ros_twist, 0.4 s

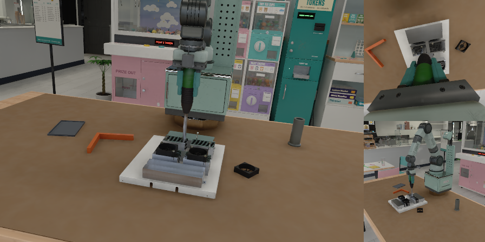R 347 9 220, 0 0 -100, 1 100 0, 37. Camera 1210 152 428, -93 -17 -33, -20 98 7

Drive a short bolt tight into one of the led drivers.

twist: {linear: {x: 0.001, y: 0.001, z: -0.016}, angular: {x: 0.00, y: 0.00, z: 0.00}}
gripper: {position: 0.000}
